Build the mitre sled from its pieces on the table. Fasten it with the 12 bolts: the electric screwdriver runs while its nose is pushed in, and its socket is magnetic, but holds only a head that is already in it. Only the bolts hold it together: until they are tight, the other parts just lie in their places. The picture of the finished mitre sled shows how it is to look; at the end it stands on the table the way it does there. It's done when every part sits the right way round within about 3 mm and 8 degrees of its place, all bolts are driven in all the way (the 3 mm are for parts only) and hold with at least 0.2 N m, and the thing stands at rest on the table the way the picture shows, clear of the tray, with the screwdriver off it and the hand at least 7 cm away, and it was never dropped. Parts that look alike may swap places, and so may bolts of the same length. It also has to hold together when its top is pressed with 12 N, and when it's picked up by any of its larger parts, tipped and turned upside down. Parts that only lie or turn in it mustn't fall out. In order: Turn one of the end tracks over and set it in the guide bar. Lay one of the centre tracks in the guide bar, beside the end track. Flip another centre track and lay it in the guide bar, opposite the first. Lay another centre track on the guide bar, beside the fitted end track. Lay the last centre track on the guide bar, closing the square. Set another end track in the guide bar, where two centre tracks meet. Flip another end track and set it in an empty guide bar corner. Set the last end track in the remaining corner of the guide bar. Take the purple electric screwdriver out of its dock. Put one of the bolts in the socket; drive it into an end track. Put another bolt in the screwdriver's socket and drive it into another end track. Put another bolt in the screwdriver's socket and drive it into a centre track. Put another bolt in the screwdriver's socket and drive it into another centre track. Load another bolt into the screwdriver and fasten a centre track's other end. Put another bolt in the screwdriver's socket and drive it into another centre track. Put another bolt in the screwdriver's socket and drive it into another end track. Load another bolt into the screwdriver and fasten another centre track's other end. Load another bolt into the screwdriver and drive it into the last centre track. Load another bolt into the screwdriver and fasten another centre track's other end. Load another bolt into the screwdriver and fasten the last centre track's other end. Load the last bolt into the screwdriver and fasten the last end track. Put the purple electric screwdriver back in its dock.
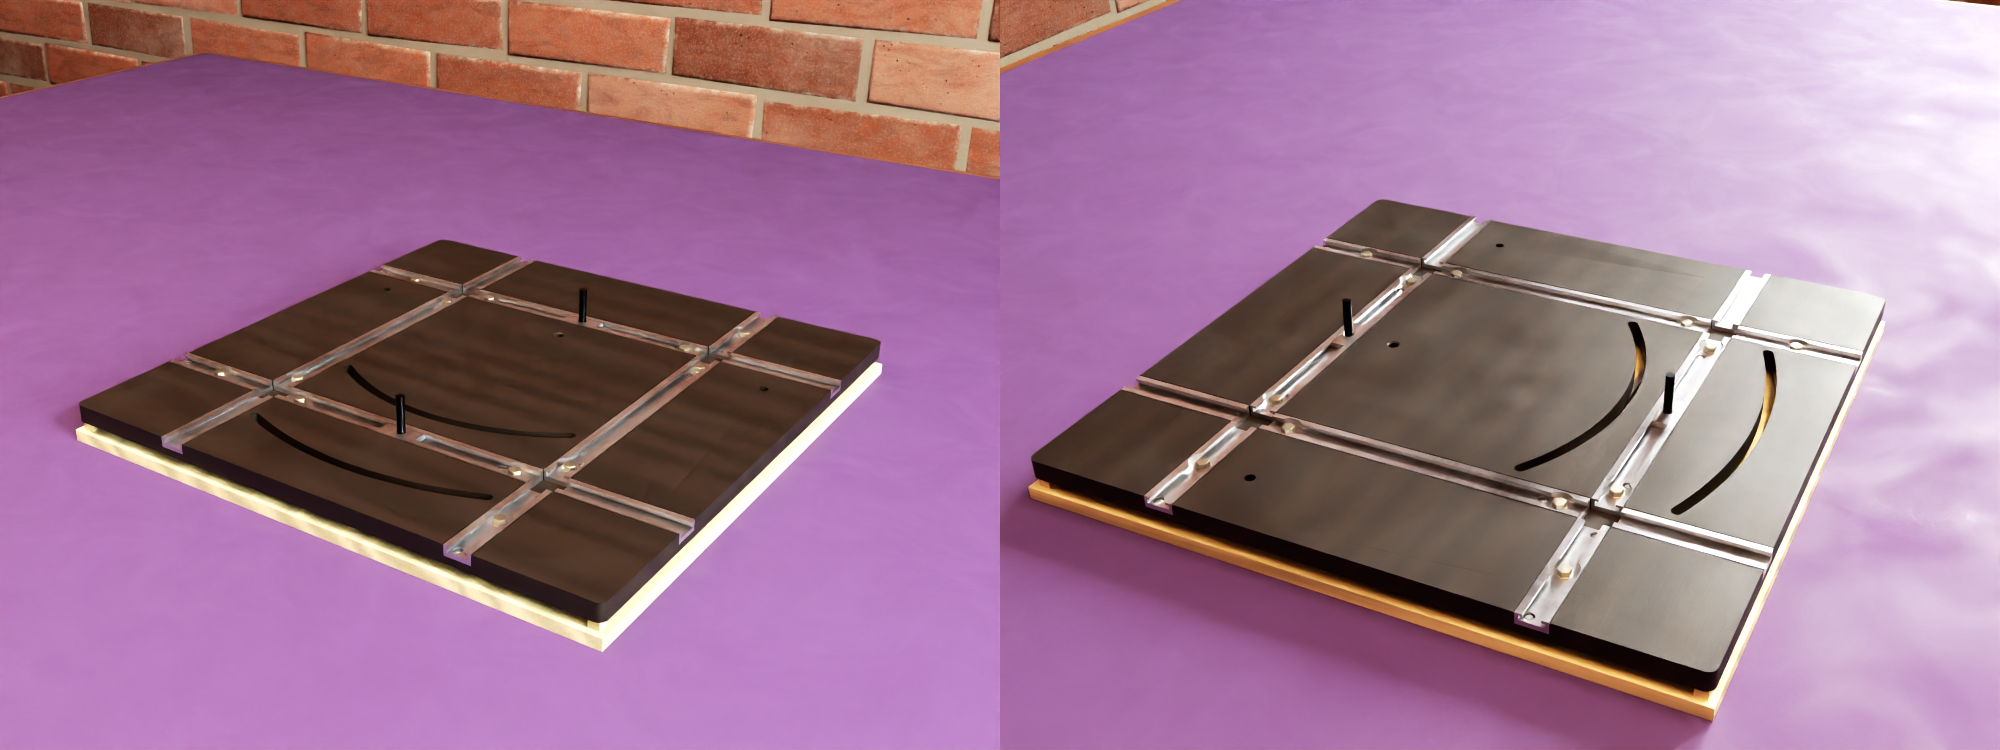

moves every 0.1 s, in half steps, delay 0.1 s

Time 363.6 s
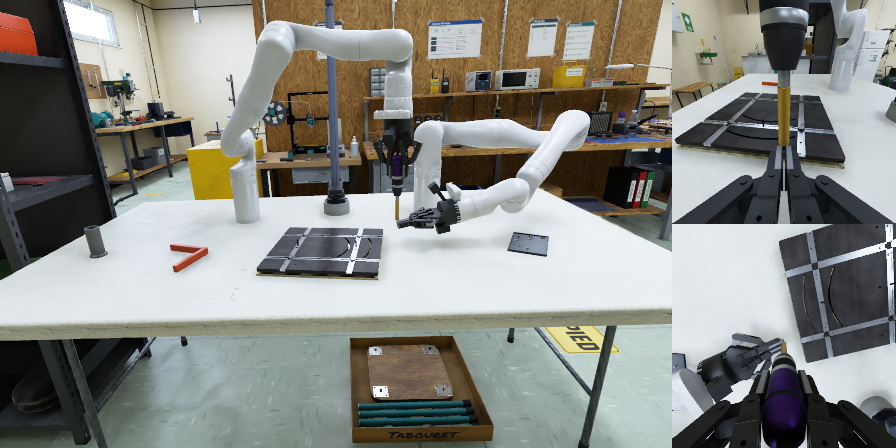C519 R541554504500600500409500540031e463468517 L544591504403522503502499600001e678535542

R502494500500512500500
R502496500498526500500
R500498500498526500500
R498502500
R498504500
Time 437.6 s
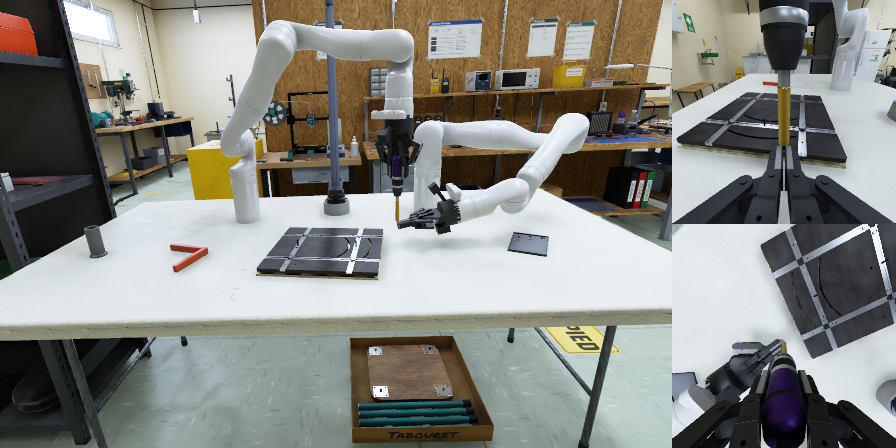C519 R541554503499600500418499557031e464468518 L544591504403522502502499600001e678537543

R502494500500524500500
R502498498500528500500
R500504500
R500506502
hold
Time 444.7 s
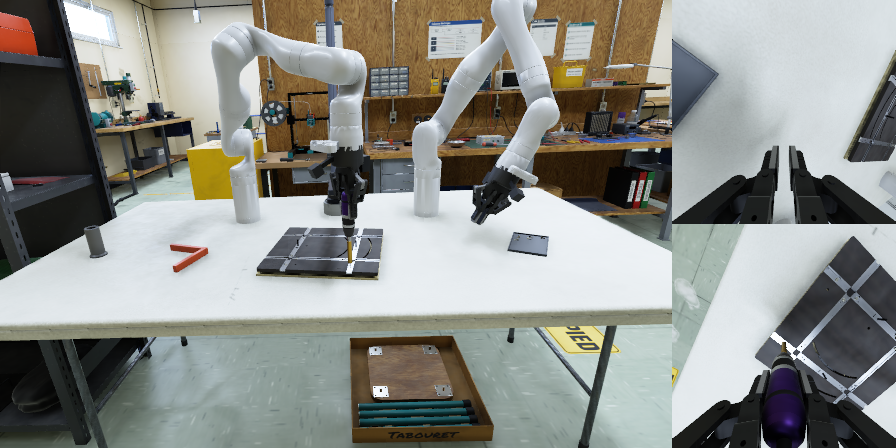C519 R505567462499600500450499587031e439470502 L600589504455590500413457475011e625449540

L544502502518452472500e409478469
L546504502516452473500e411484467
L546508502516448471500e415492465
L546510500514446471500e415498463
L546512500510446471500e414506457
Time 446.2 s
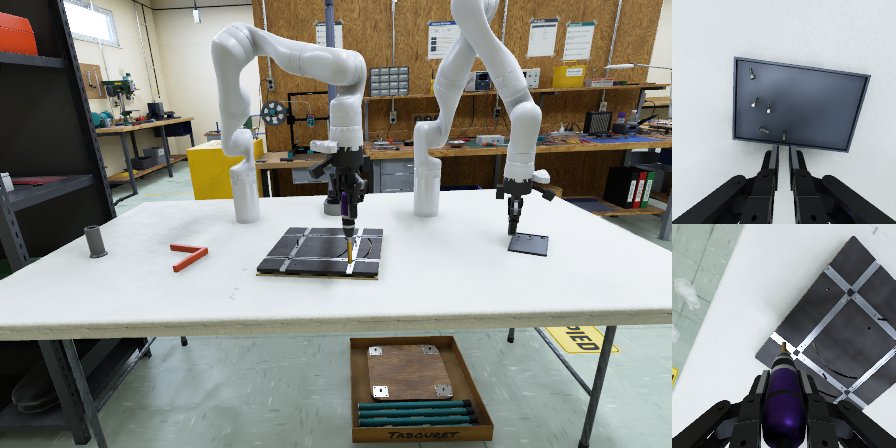C519 R505567462499600500450500587031e439470502 L625599505500600499461500408011e591450519

hold
hold
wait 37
L506502498
R502498500 L515508493
R502500498 L521514490
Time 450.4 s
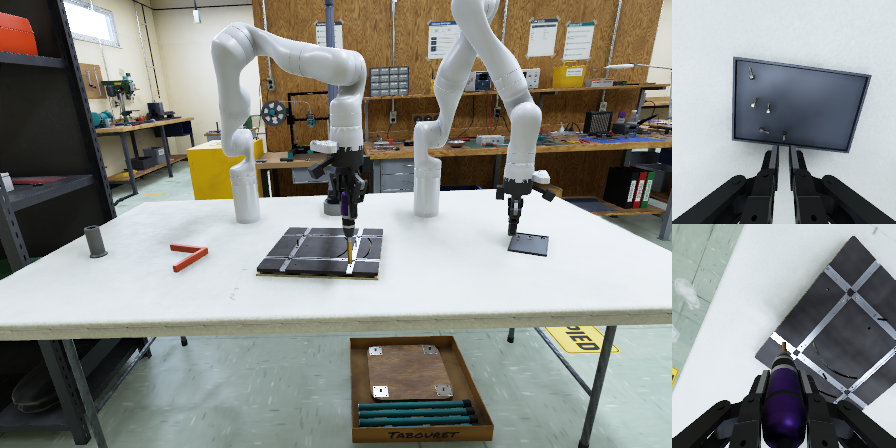C519 R505567462499600500450500587031e439470502 L625600505500600499461500408011e591450519

L517516493
R500502500 L512514495
R500502500 L506512500
R500504500 L502508498
R500506500
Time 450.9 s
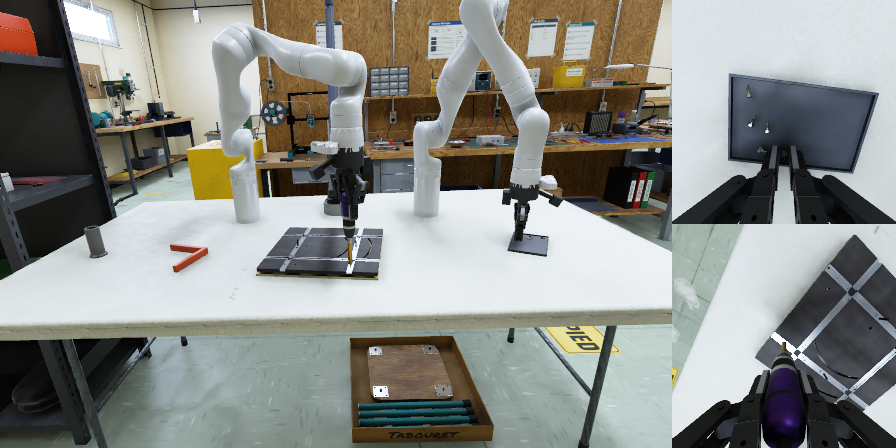C519 R505568462499600500450500587031e439471502 L629603503500600500461500408011e596453515

L500502500
hold
R500498500
L500500500500500500495
hold
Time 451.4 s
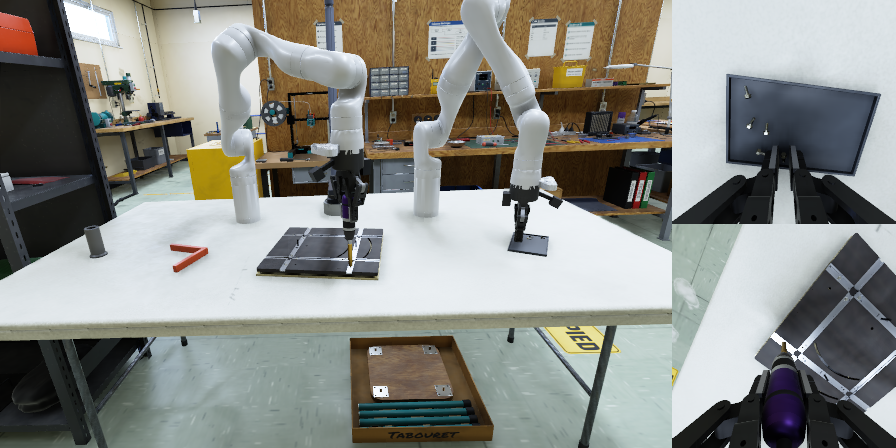C519 R505569462499600500450499587031e440471502 L629604503500600499461500408011e596453515

hold
hold
L502496496
L507488487
L512486479
L514496477
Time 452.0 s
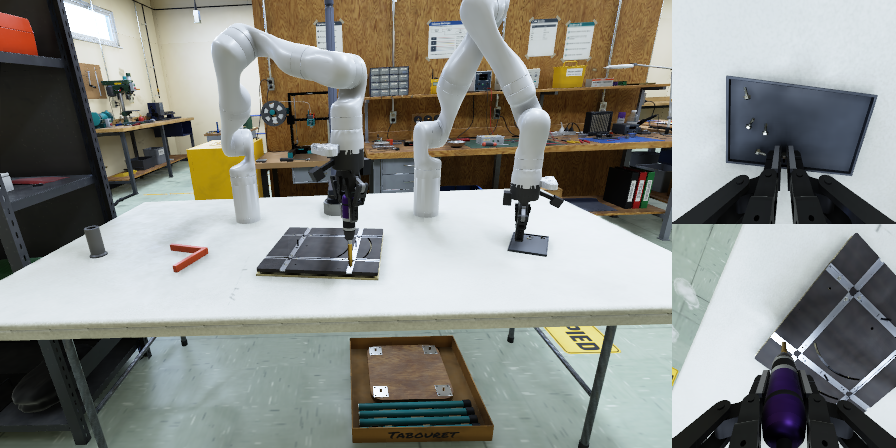C519 R505569462499600500450499587031e440471502 L630603502500600499461500408006e595453515

L511508483
L507510489
L502508496
hold
L500502500500500500504
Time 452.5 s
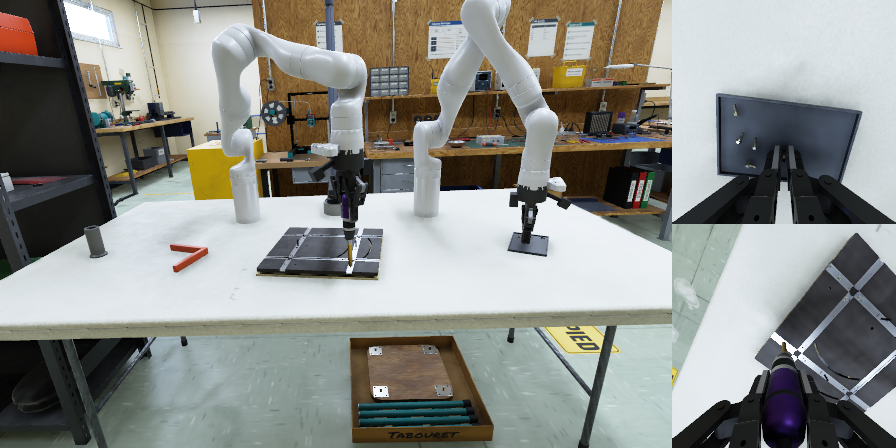C519 R505569462499600500450500587031e440471502 L632603498500600500461500408006e596455513

hold
hold
hold
L496500502
L490498505
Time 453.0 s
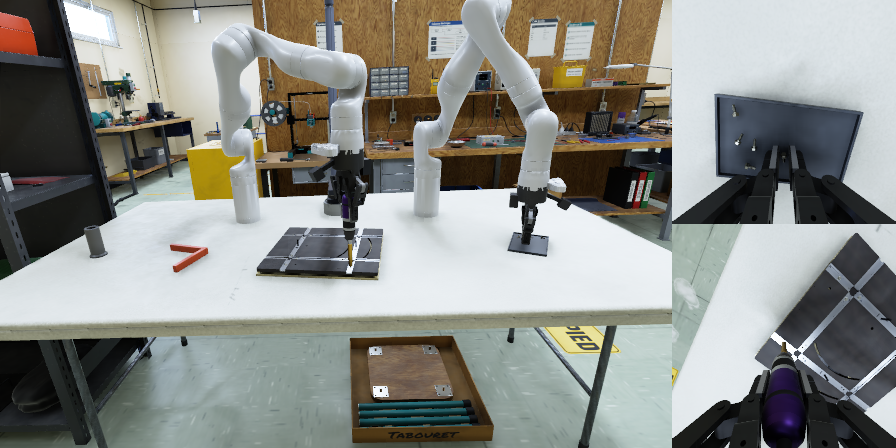C519 R505569462499600500450499587031e440471502 L632604498500600500461500408010e596455512

L484496505
L484498505
L488500505
L494502502
L496502500
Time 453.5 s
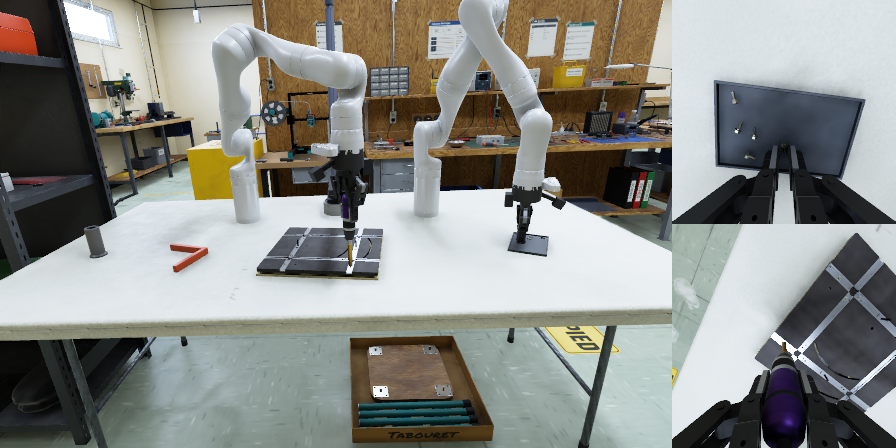C519 R505569462499600500450499587031e440471502 L629604499500600500461500408010e594454513

L498504502
hold
hold
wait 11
L500502500500500500495
L500502500500500500495
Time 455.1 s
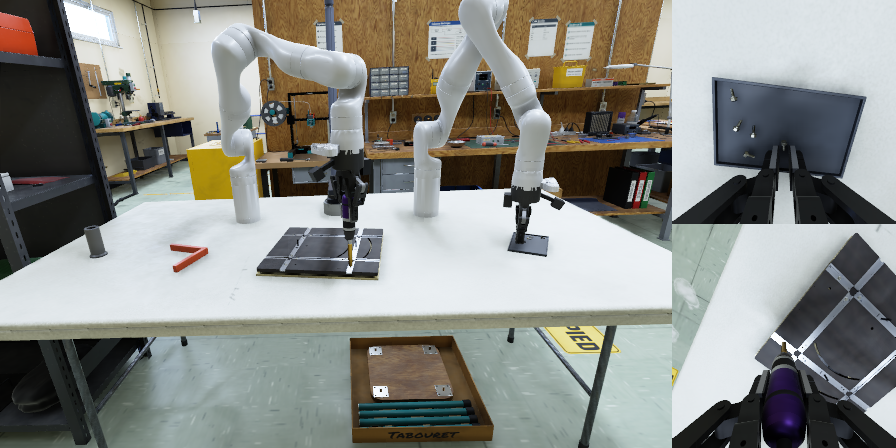C519 R505569462499600500450499587031e440471502 L629604499500600500461500408010e594454513

R500500502 L500500500500500500495
L500494500
R498500500
R498502498 L500502498
R500502498
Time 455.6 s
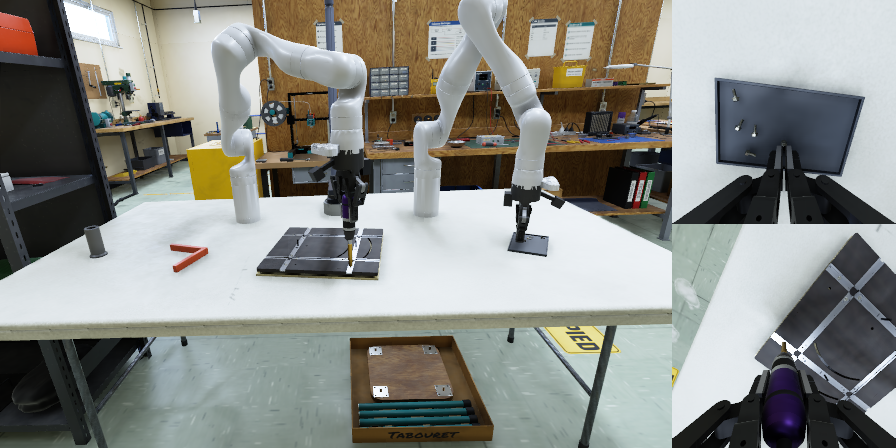C519 R505569462500600500450500587031e439471502 L629603499500600499461500408002e594454514

hold
R502504500
R500508502
R498510502
R496514504
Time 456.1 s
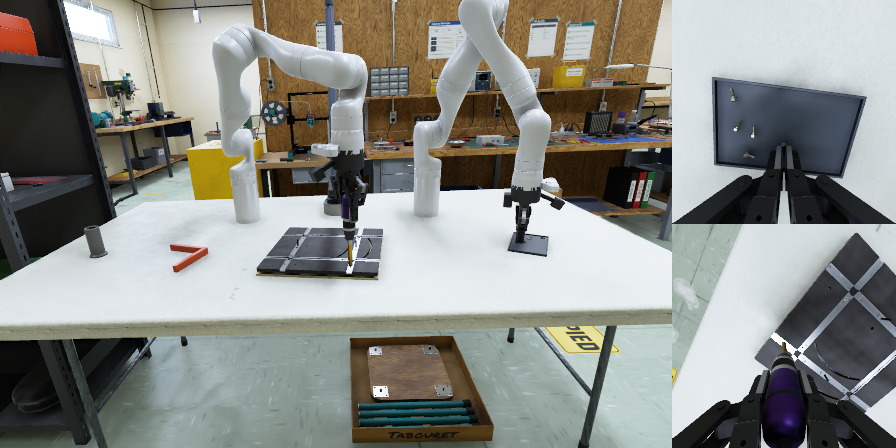C519 R505569462499600500450500587031e440471502 L629604499500600500461500408002e595454513

R496514502
R496514502
hold
R498514502502500502500
hold
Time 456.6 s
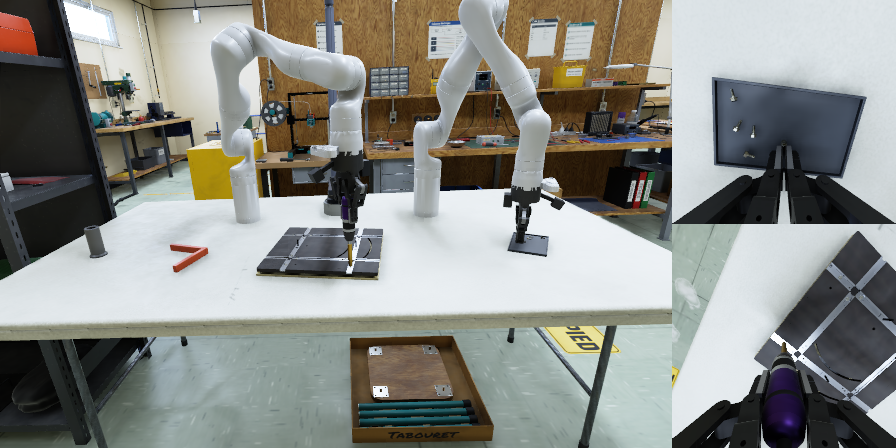C519 R505570462500600500450500587031e439471502 L629604499500600500461500408002e595454513

hold
hold
hold
hold
hold
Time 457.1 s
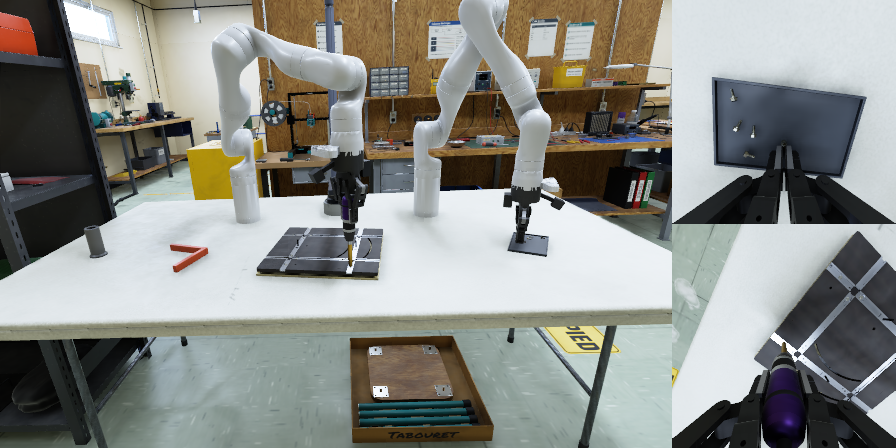C519 R505570462499600500450500587031e439471502 L629604499500600500461500408002e595454513

R496512502
hold
R496512502
hold
R496514502
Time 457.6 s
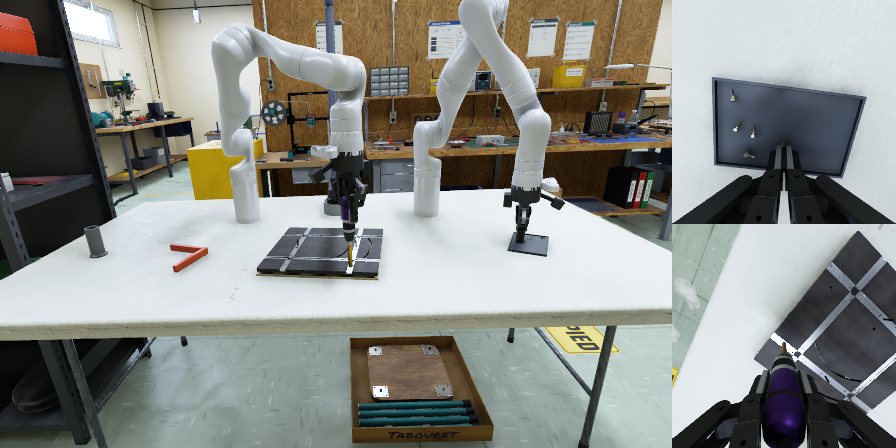C519 R505570462500600500450500587031e439471502 L629604499500600500461500408002e595454513

hold
hold
hold
hold
hold
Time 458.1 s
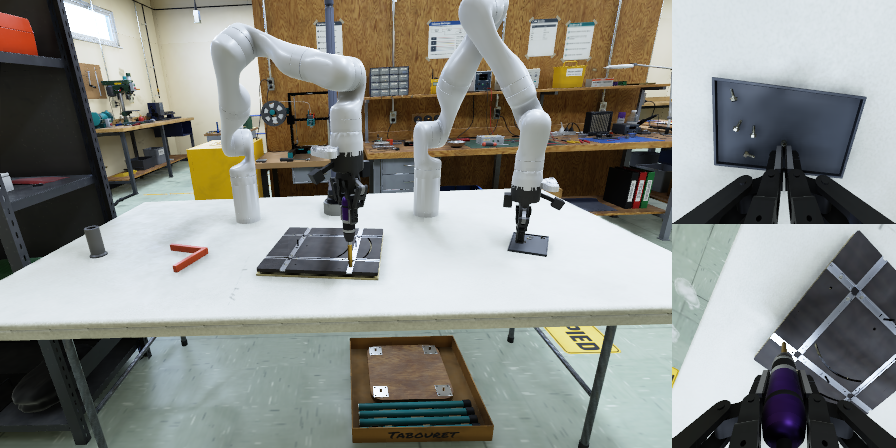C519 R505570462500600500450500587031e439471502 L629604499500600500461500408002e595454513

R498514502
hold
hold
hold
R496512502
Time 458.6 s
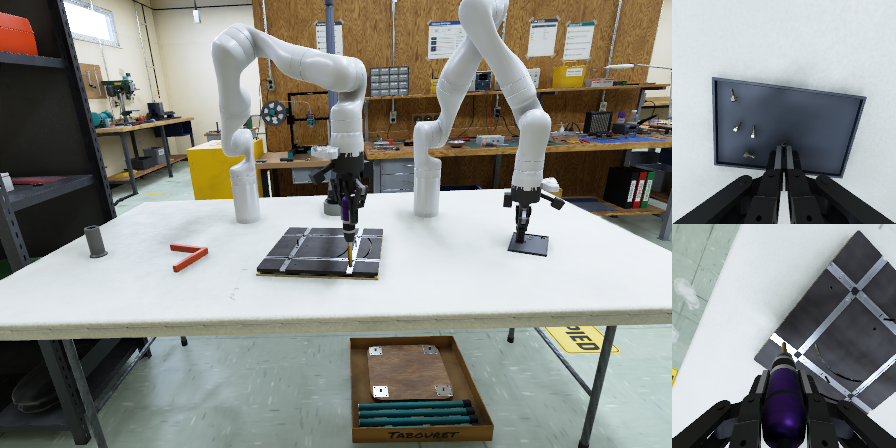C519 R505570462499600500450500587031e439471502 L629604499500600500461500408002e595454513

hold
hold
hold
hold
hold
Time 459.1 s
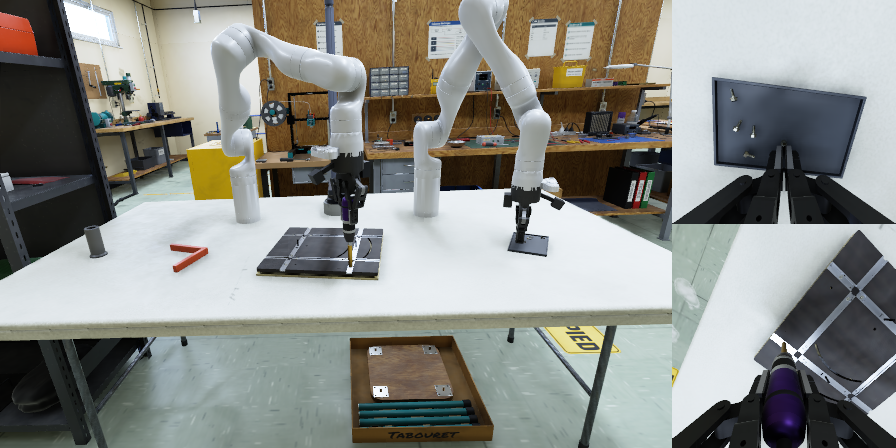C519 R505570462500600500450500587031e439471502 L629604499500600500461500408002e595454513

hold
hold
hold
hold
hold
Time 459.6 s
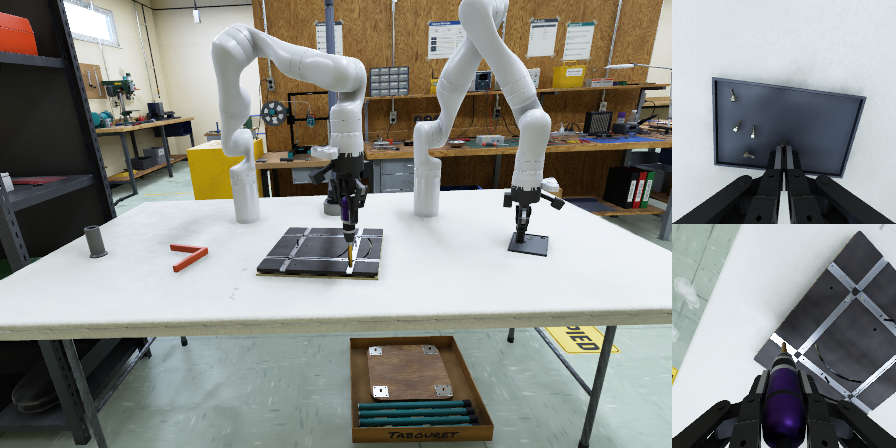C519 R505570462500600500450500587031e439471502 L629604499500600500461500408002e595454513

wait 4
R496510502 L500500500500500500503
R498504500
R500498500 L500500500500500500494
R500494500
R500498500500500500500
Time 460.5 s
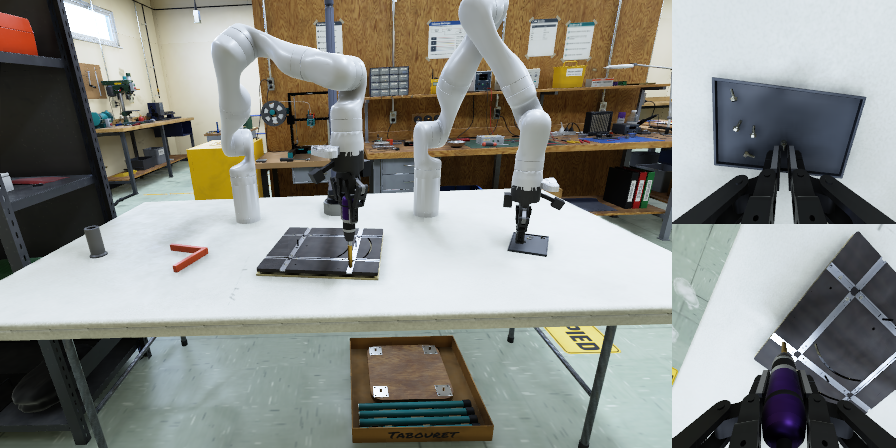C519 R505570462499600500450499587031e440471502 L629604499500600500461500408008e595454513

hold
hold
hold
hold
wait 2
R500484500
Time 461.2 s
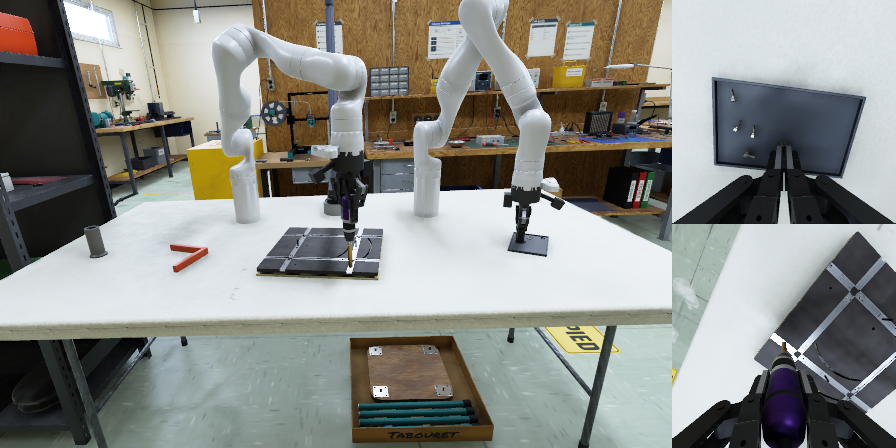C519 R505570462499600500450499587031e440471502 L629604499500600499461500408001e595454513

R500464502
R505438508500496500500
R513426513500490500500
R527424530500484502500
R542424545500480502500
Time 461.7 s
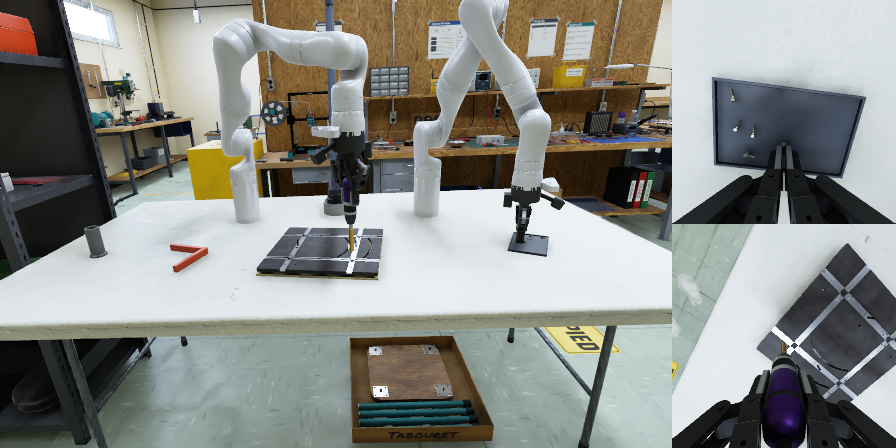C519 R507557464500600500446500584031e440468505 L629604499500600499461500408001e595454513

R555448564500476500500
R564472573500476500500
R569488581500476500500
R571494583500476500500
R569498579500476500500
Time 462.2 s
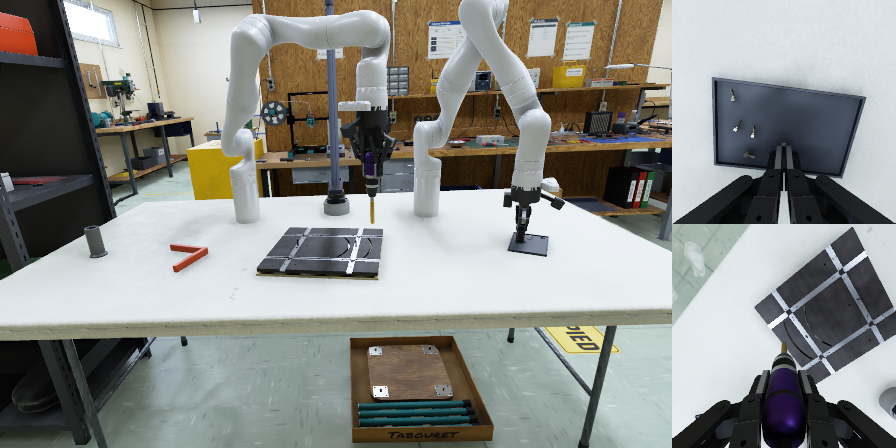C519 R523547483499600500429499571031e449465512 L629604499500600500461500408001e594454513

R568500577500476500500
R562504569500482500500
R551506558500488500500
R535506539500494500500
R522506526
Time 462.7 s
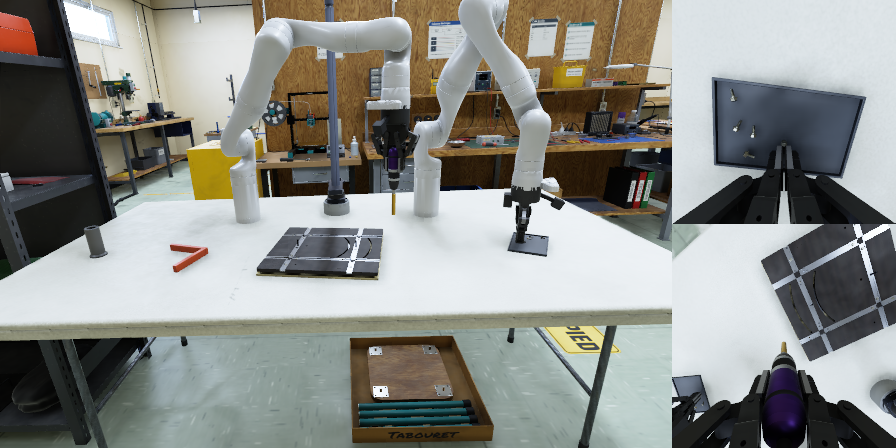C519 R538548499499600500419499559031e462466518 L629604499500600500461500408001e594454513

R511506513
R504508506e501508492
R502506502
hold
hold
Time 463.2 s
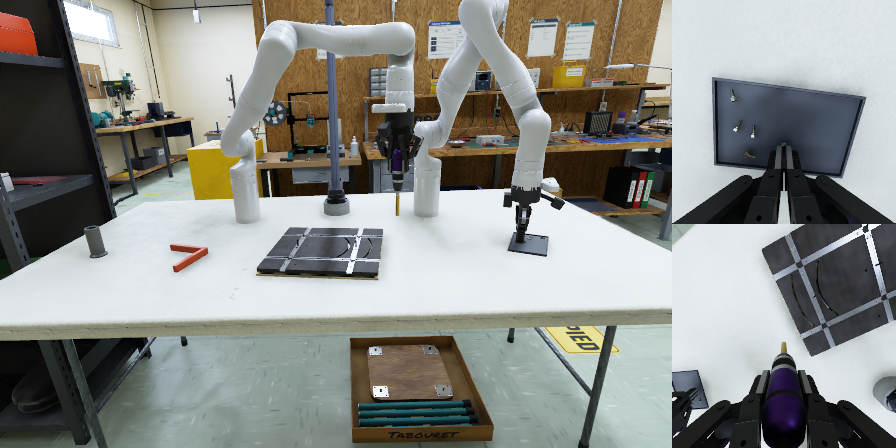C519 R541550503499600500418499558031e464468519 L629604499500600499461500408001e595454513

R500498500
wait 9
L500494500
L498480500
L488458501500502502500
L474438502502508504500
L460438501501520508500
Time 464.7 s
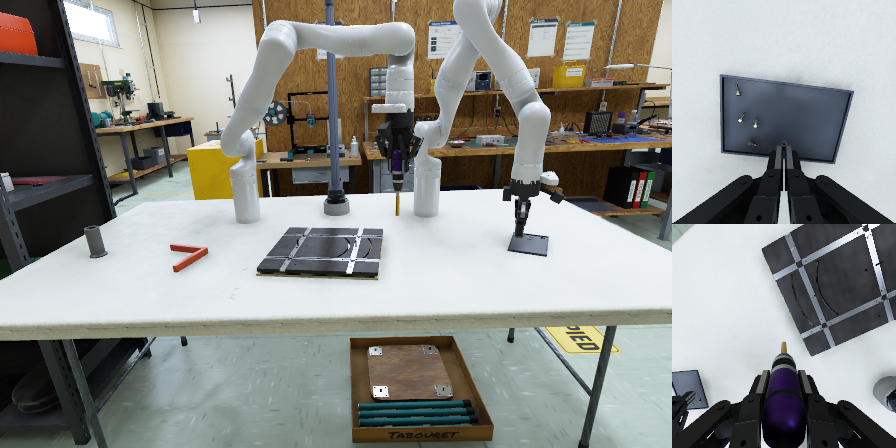C519 R541550503499600500418499558031e464468519 L627600499499600499461499408001e592451517

L450458502499538518500
L444478505498550524500
L446488502494554529500e561492531
L448494502490554529500e581496536
L450496502486552529500e589500537
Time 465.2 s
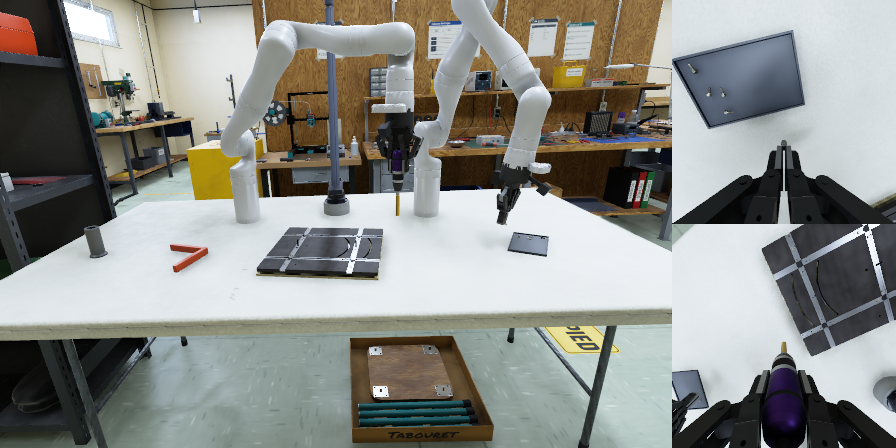C519 R541550503499600500418499558031e464468519 L613589500481598501429487431001e594445527

L450496502484552529500e591508535
L448498502482552530500e595514532
L448498502480550530500e599522532
L448500502478548530500e603530534
L450500502474548530500e609540537
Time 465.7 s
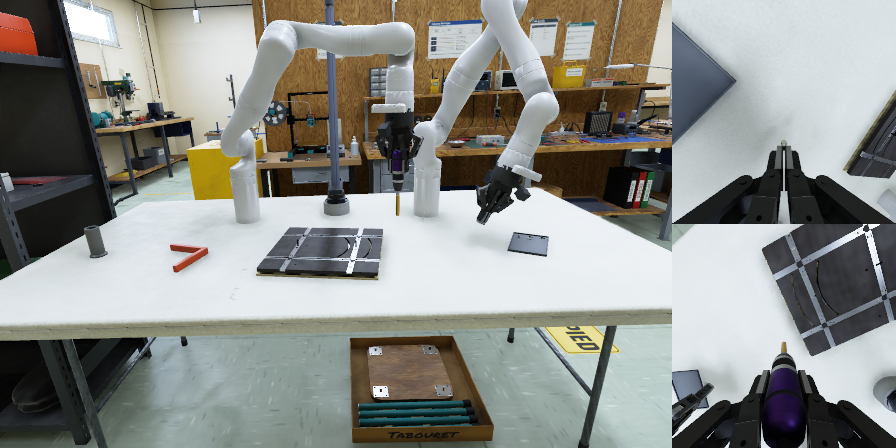C519 R541550503499600500418499558031e464468519 L599588501458591501412460474001e616447536

L448500502472546530500e609548535
L448498500470544529500
L448498500466544529500
L448500502464544531500
L448500504462542531500
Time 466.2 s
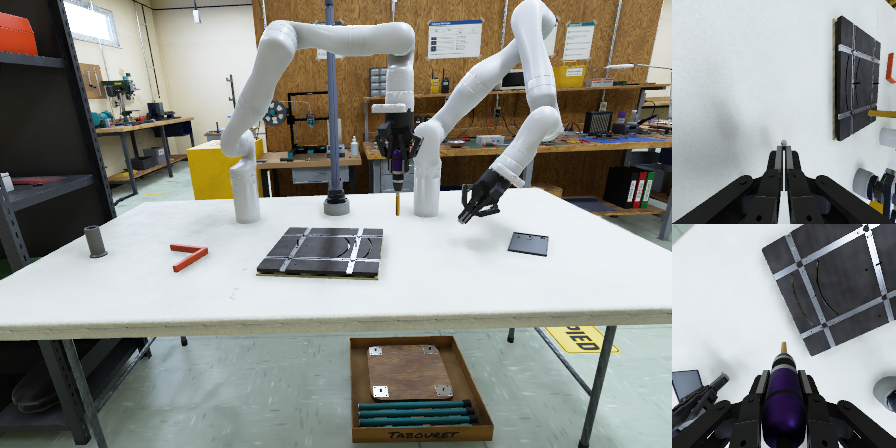C519 R541550503499600500418499558031e464468519 L586588502437578501425439525001e640458543

L446498502460540531500
L446498502458538529500
L446498502456536530500
L448498502454532530500
L448498502454530530500
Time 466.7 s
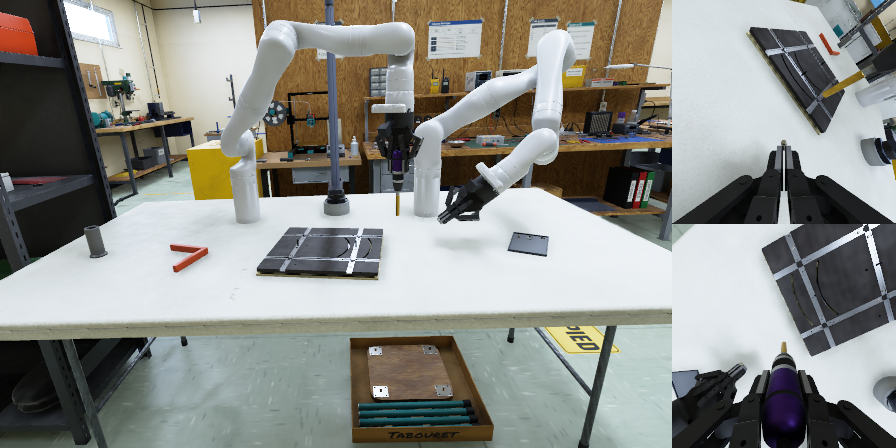C519 R541550503499600500418499558031e464468518 L573588502420560502456440567001e661479546

L448498502452528530500
L448498502450526530500
L450500502448522530500
L448502502448520528500
L444510503454516526500
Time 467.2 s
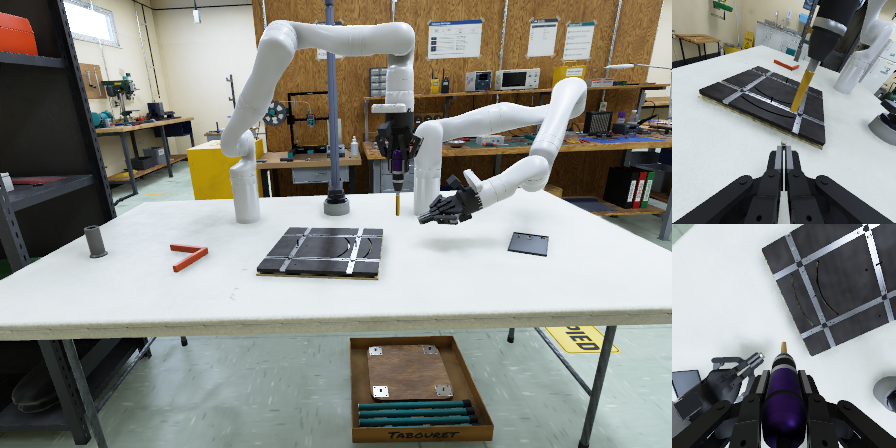C519 R541550503499600500418499558031e464468519 L558587503406535501492475597001e677512548

L438518503460512523500
L444516503473506514500
L456506502
L476500502
hold
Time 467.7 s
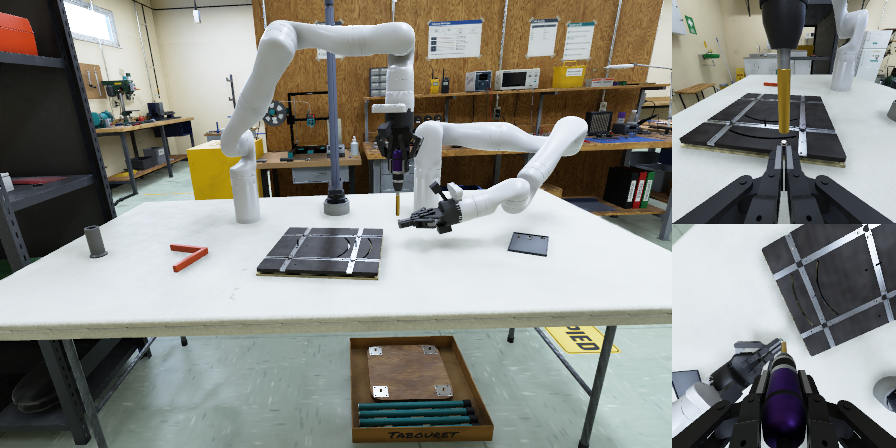C519 R541550503499600500418499558031e464468519 L544590504402522501501500600001e679539546

L500500500500500500500
hold
hold
hold
hold
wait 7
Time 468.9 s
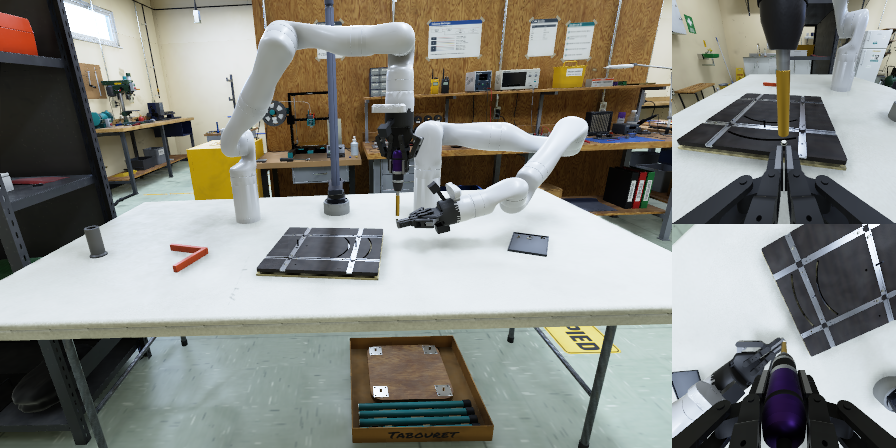C519 R541550503499600500418499558031e464468519 L543590504402522501501500600001e679539545

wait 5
R500504500500504500500
R498510500500510500500
R498510500500510500500
R498506498500508498500
R498502500500506498500
R498502500500504500500
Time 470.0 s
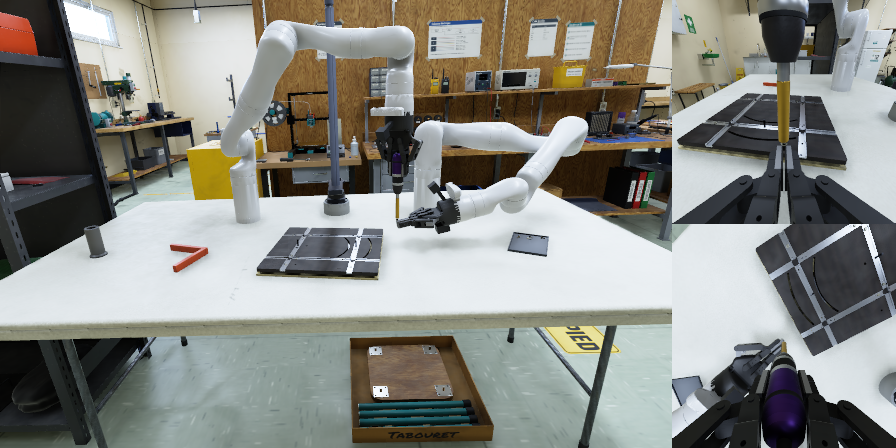C519 R541552503499600500422500563031e464468518 L543590504402522501501500600001e679539545

R502502500
R502504500
hold
R500502502
hold
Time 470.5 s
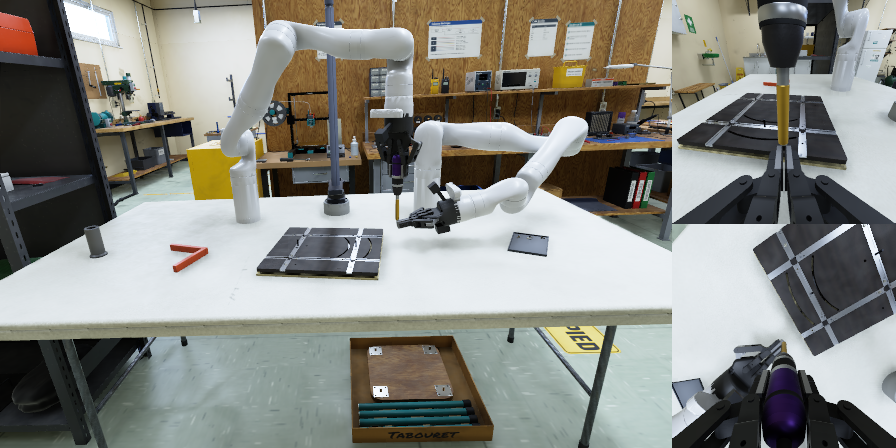C519 R541553503499600500423500564031e464468518 L544590504403522501501500600001e679539545

hold
R500502500
R500506500
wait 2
R500502500
R500498500
R500498500502488500500
R500498500500474500500
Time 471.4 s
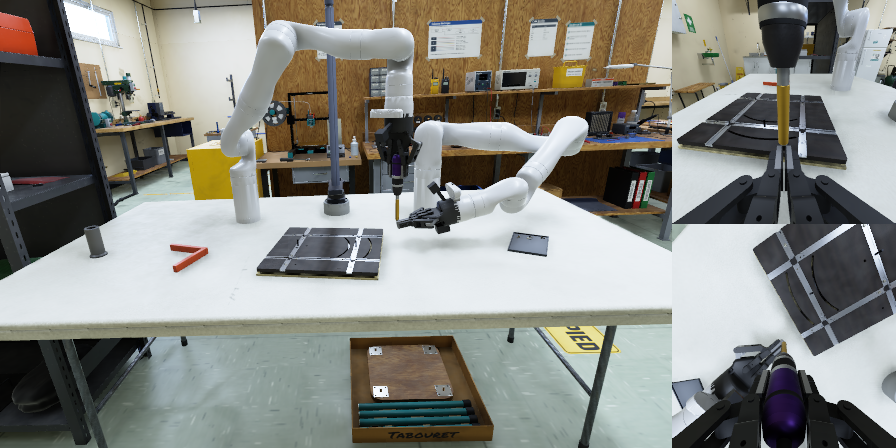C519 R541553503499600500423499564031e464468518 L543591504403523501501500600001e679539545

R500502500500476500500
R500506500500488500500
hold
hold
R500500500
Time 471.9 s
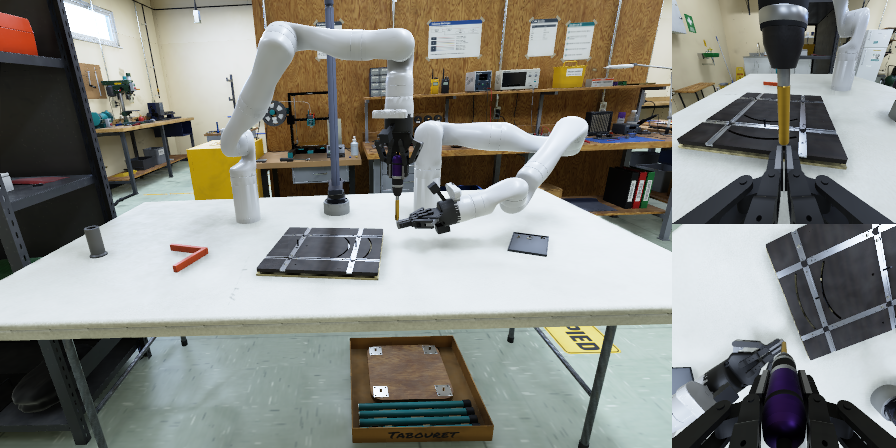C519 R541554503499600500415499553031e464469517 L544591504403522501501500600001e679539545

R500498500
R500496500500488498500
R500498500500474498500
R500502500500476500500
R500506500500488500500
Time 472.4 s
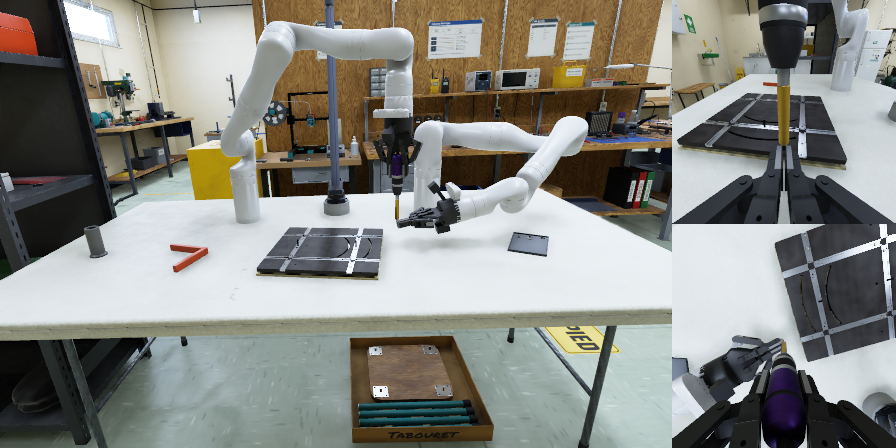C519 R541553503499600500409499542031e463469517 L544590504403522501501500600001e679539545

R500506500
R500506500
R500502500
R500498502
R502496500500488500500
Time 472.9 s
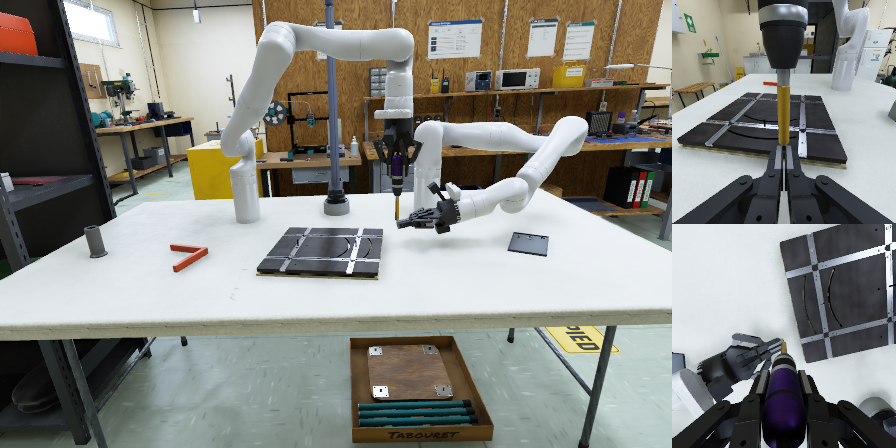C519 R541553503499600500408499540031e463469517 L544591504403522501501500600001e679539545

R502498500500474500500
R502502500500476500500
R500506500
R500508500
L500498500
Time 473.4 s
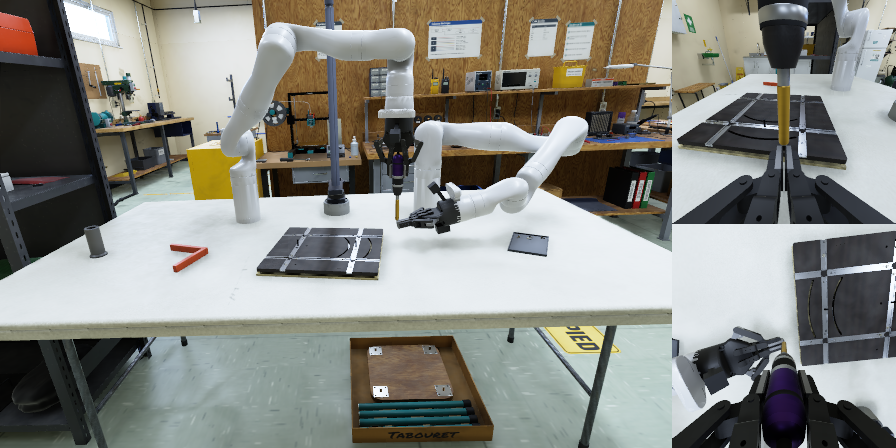C519 R541553504499600500404499526031e464470516 L544591504403522501501500600001e679539545

R498502500
R500500500
hold
R500502500
hold
